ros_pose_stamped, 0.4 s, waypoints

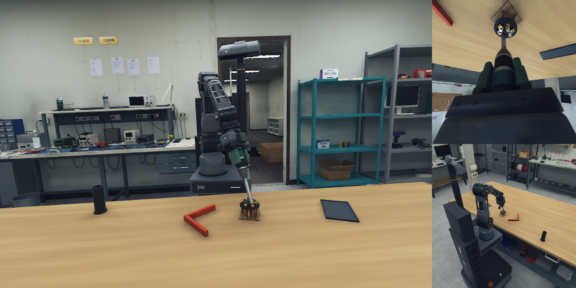R 406 147 188, 42 25 -87, -73 66 -16, 36. Base. Camera 1158 143 369, -98 -11 -15, -10 99 -4
pose: {position: {x: 0.4059, y: 0.1475, z: 0.1881}, orientation: {x: -0.409, y: 0.877, z: 0.024, w: 0.252}}
gripper: {position: 0.0356}
base: {forward: 0.0000, left: 0.0000, turn_left: 0.000}

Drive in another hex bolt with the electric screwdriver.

pose: {position: {x: 0.4136, y: 0.1507, z: 0.2036}, orientation: {x: -0.412, y: 0.887, z: 0.016, w: 0.208}}
gripper: {position: 0.0000}
base: {forward: -0.0001, left: 0.0000, turn_left: 0.000}
